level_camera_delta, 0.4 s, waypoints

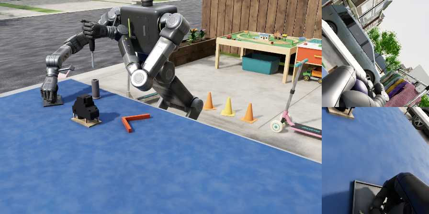R -564 665 1691, 0 100 -1, -8 -1 -100, 0, tips 18 40 106, 20 54 107, 7 44 72, -10 40 63, -21 39 56. L -412 273 1774, -98 -14 12, 10 14 98, 0, tips 37 -64 103, 19 -34 72, 6 -33 71, -9 -30 67, -22 -31 61. Base. Camera 1423, 0 38 93, 100 0 0

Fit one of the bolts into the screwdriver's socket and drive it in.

R501503501501500500500t500503499i501496499m500500496r500501497l501501499 L500499500500500499500t498498500i501487485m499489490r499489485l500490484 B500500500
